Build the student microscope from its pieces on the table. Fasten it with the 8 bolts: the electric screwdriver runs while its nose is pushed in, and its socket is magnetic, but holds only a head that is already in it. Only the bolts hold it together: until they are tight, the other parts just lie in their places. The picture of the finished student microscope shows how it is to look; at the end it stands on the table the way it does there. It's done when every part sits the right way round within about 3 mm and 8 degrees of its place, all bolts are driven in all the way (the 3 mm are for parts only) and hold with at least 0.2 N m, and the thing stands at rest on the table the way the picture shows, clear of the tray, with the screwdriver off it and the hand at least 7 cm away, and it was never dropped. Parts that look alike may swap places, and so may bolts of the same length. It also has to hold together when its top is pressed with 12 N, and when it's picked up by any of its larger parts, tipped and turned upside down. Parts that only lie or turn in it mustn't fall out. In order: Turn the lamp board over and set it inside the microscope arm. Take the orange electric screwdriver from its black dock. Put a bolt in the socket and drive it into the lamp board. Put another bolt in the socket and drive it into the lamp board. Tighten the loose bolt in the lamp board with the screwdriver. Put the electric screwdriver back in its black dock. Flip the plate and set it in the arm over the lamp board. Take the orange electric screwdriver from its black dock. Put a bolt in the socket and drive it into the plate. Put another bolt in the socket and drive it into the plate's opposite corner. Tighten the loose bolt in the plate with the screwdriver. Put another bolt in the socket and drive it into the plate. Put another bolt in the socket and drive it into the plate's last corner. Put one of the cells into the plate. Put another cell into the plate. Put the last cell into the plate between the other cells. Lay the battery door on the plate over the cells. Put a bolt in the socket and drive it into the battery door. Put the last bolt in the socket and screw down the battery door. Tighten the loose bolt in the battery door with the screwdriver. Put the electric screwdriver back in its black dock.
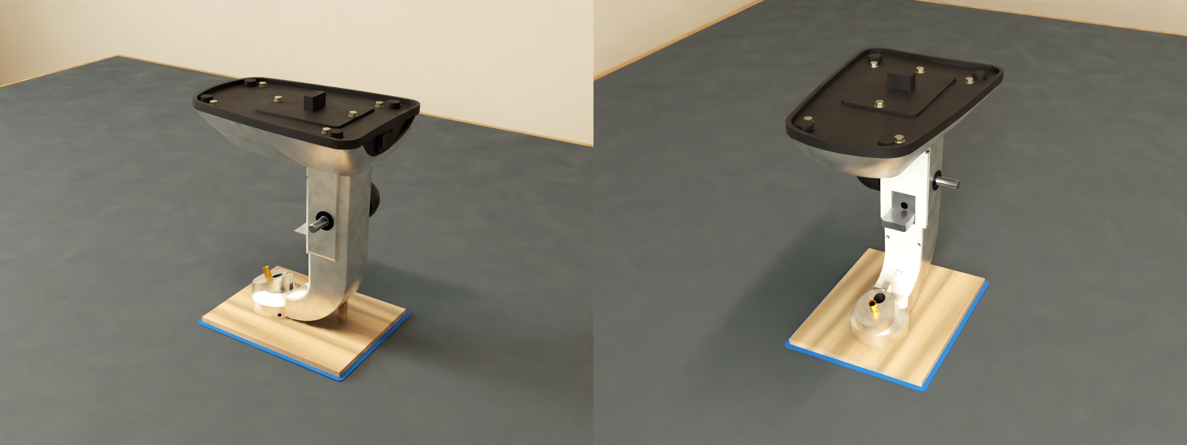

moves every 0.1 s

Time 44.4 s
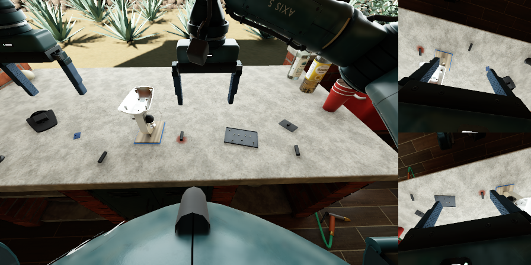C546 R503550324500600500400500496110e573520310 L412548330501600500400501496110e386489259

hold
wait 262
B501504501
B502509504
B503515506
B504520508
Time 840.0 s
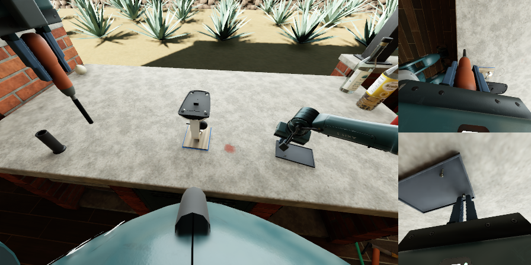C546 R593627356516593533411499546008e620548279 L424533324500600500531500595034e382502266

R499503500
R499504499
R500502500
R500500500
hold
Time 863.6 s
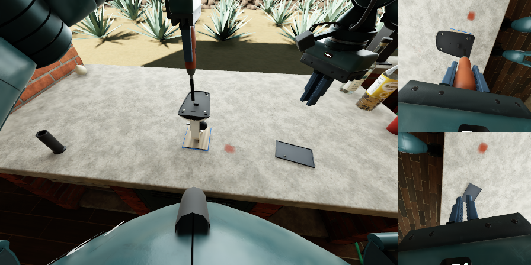C546 R569553329500600500467500594010e620522280 L493536356503600501486501401034e444506303

hold
hold
hold
hold
hold
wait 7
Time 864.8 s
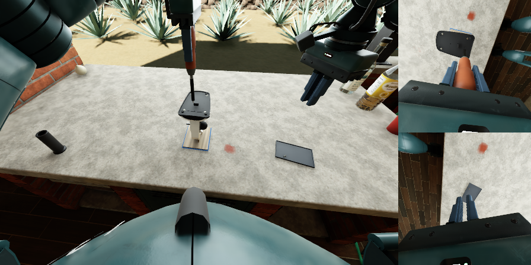C546 R569553329500600500467500594010e620522280 L493536356503600501486501401034e444506303

hold
hold
hold
hold
hold
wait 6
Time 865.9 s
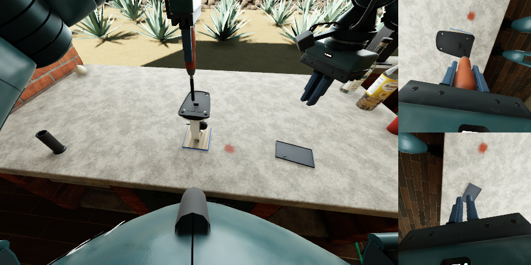C546 R569553329500600500467500594010e620522280 L493536356503600501486501401034e444506303

hold
hold
L500501499
L501503499
L501505499
L501505500
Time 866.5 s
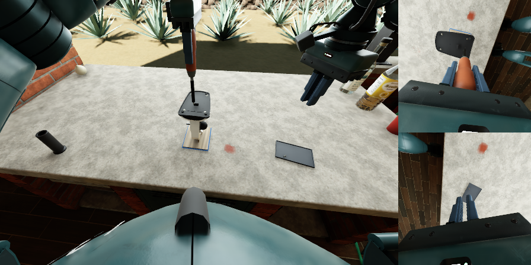C546 R569553329500600500467500594010e620522280 L493537356503600501486501401034e443506303

L501505500
L501504500
L501505499
L501505499
L501505500
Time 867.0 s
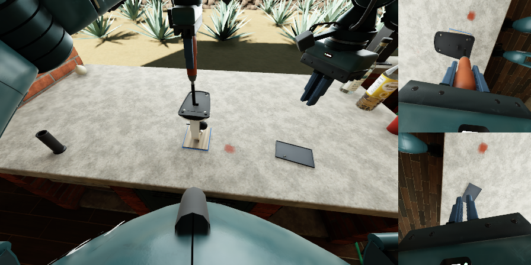C546 R569553329500600500467500594010e620522280 L494540356503600501486501401034e442508304

L502505500
L502505500
L501504500
L501503500
Le500497499
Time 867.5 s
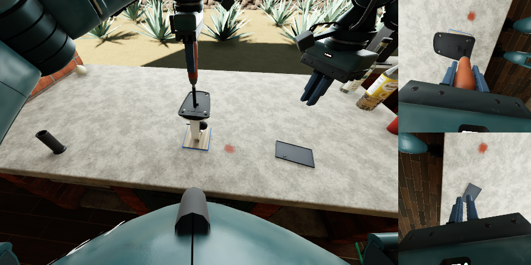C546 R569553329500600500467500594010e620522280 L494543356503600501486501401034e442509304

L500501500
hold
L500501500
L500502500
hold
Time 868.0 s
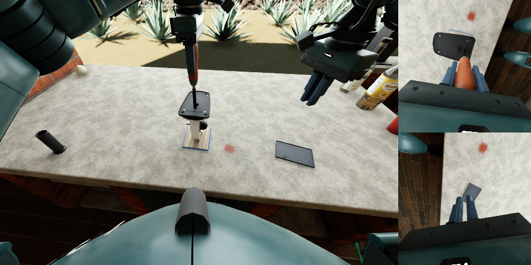C546 R569553329500600500467500594010e620522280 L494544356503600501486501401034e442509304

L500501500
L500501500
L499501500
L500499500
L500499500
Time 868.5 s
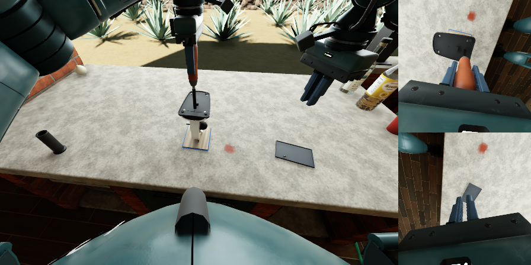C546 R569553329500600500467500594010e620522280 L494544356503600501486501401034e441509304

hold
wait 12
L500498500
hold
L500498499500500501500
L500498498
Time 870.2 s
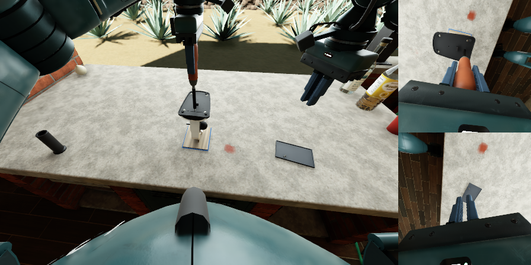C546 R569553329500600500467500594010e620522280 L494544356502600501486501401034e442509304

hold
hold
L499500500
L499501500
L500502500
hold
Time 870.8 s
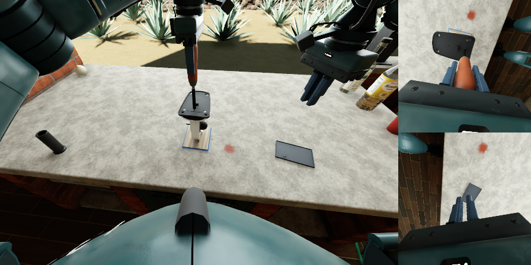C546 R569553329500600500467500594010e620522280 L494544356502600501486501401034e441509304

L500501500
L500501500
L500502500
L500501500
L499501500
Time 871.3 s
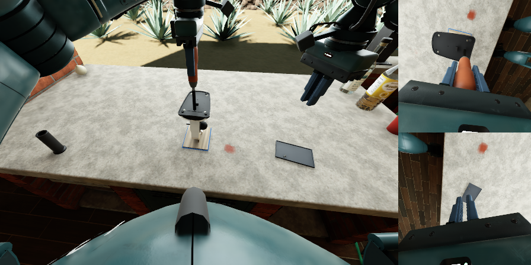C546 R569553329500600500467500594010e620522280 L494545356502600501486501401034e441509304

L500499500
hold
hold
hold
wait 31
L499500500
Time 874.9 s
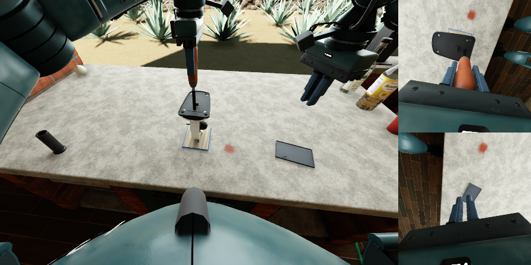C546 R569553329500600500467500594010e620522280 L494545356502600501486501401034e441509304

L499501499
hold
L500501499
L500501499
hold
L501501499
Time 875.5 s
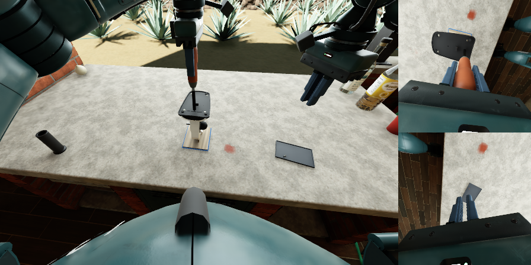C546 R569553329500600500467500594010e620522280 L494546355502600501486501401034e440510305

L501500500
L501500501
hold
L500500501
L500500501
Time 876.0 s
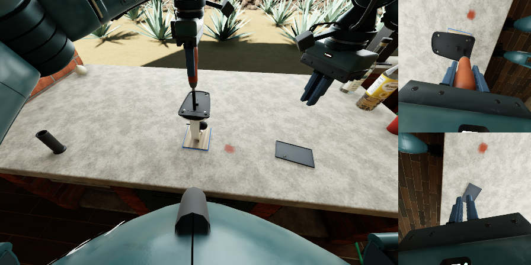C546 R569553329500600500467500594010e620522280 L494546355502600500486501401034e441510305

L499500501
hold
L499500500
L499500499
hold
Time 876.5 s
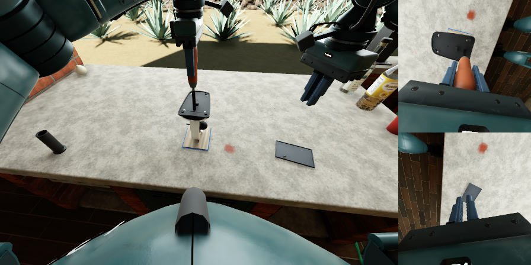C546 R569553329500600500467500594010e620522280 L494546355502600501486501401034e440510305

L500500499
L501500499
hold
L501500500
L501500501
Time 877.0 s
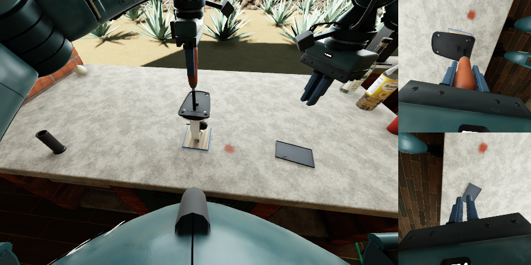C546 R569553329500600500467500594010e620522280 L494546355502600501486501401034e441510304

L500500501
hold
hold
hold
hold
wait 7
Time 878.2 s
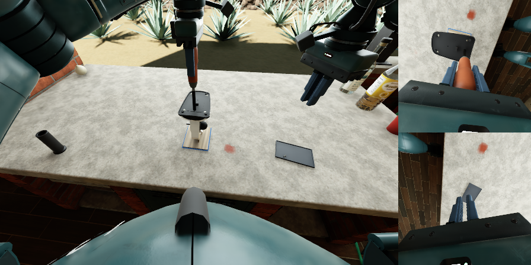C546 R569553329500600500467500594010e620522280 L494546355502600501486501401034e441510305

Le500507502
hold
hold
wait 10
L500501500
L500502500
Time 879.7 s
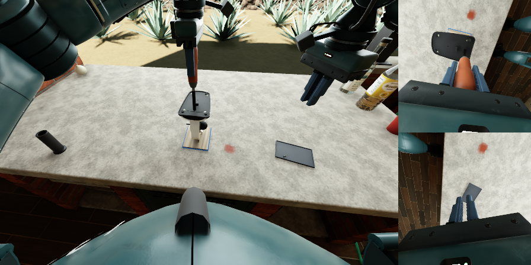C546 R569553329500600500467500594010e620522280 L494546355502600501486501401034e441511305

L500503500
hold
L500503501
L500504501
hold
